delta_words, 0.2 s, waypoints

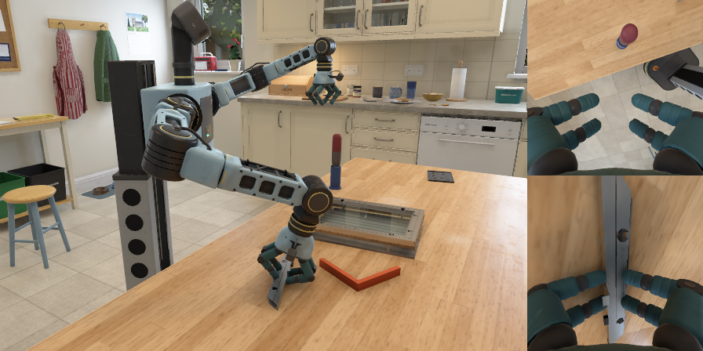R 34 486 813, -31 95 7, -93 -32 20, 15, tips 18 -16 108, 19 15 108, -19 15 108, -19 -17 108. L 229 184 1574, 0 100 0, -79 0 -61, 35, tips 19 26 110, 19 -25 110, -19 -25 110, -19 25 110. Base. Camera 485, 0 28 96, 100 1 0

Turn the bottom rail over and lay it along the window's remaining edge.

R left 1 up 4 tipaway 0 close 15t500506497i500492496m500491495r500510494 L right 0 open 1t500499500i500500500m500500500r500501500
